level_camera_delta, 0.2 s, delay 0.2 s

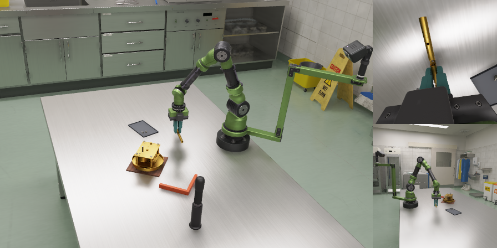R 23 1038 1751, 1 100 1, -97 2 -25, 12. Camera 1079, 3 50 87, 100 -7 0

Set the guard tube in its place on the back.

R492484492500502500496
